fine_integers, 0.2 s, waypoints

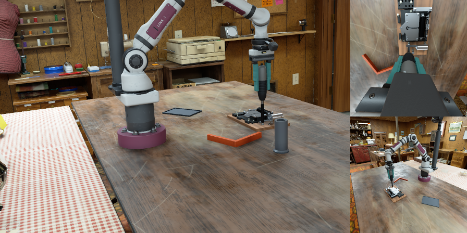R 444 -66 152, 0 0 -100, 99 -10 0, 32. Camera -315 -1402 450, 29 92 -25, 95 -32 -7
44397,-6572,15193,23300,21060,9,3219

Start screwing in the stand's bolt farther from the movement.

44456,-6652,15293,23311,21031,-10,33
